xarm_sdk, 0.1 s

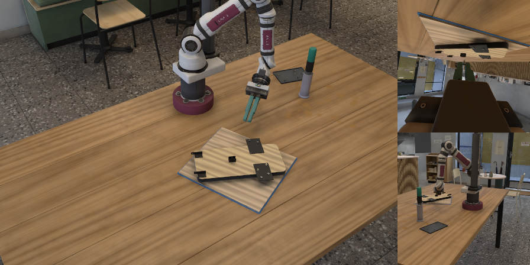R 299 44 96, 49 -73 -47, 82 57 -5, 6. Camera 1183 -754 1045, -63 42 -65, 55 83 0
arm.set_servo_cartesian([298.6, 43.9, 96.5, -174.3, 61.6, 130.1])
arm.set_gripper_position(64)

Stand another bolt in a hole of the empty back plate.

arm.set_servo_cartesian([341.5, 21.3, 88.1, -176.5, 66.6, 131.1])
arm.set_gripper_position(1)
